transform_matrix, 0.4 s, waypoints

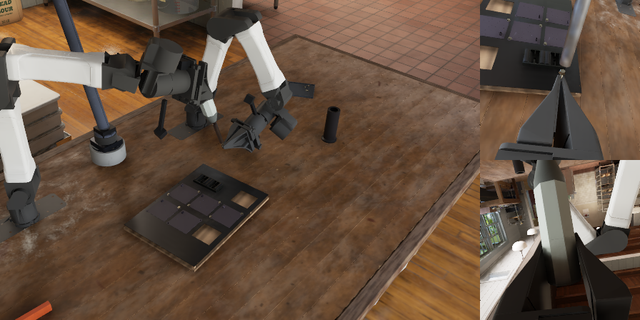R 289 103 280, -4 96 -28, -100 -5 -2, 34. L 289 187 88, 0 -92 -40, -100 -1 2, 2. Camera 1034 -653 883, -51 62 -60, 75 66 4
right matrix: 0.035 -0.999 -0.042 0.289 -0.277 -0.050 0.959 0.103 -0.960 -0.021 -0.279 0.280; gripper: 0.034
left matrix: 0.021 -1.000 0.001 0.289 -0.396 -0.009 -0.918 0.187 0.918 0.018 -0.396 0.088; gripper: 0.002

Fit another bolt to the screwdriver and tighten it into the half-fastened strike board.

right matrix: 0.035 -0.998 -0.042 0.289 -0.277 -0.050 0.960 0.103 -0.960 -0.022 -0.278 0.280; gripper: 0.024
left matrix: 0.040 -0.999 0.003 0.289 -0.366 -0.018 -0.931 0.183 0.930 0.036 -0.366 0.095; gripper: 0.000
